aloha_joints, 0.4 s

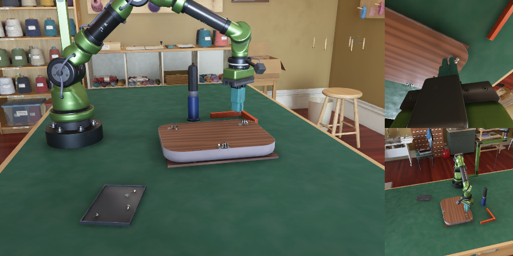R joints 15 41 11 77 -28 74 -149, 504 -66 94, -1 1 -100, 81 58 0, 5. Camera 200 -1078 375, 15 94 -32, 99 -16 -1
[0.256, 0.721, 0.195, 1.342, -0.497, 1.298, -2.600, 0.05]

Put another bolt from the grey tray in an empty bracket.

[0.215, 0.695, 0.190, 1.460, -0.524, 1.104, -2.528, 0.05]
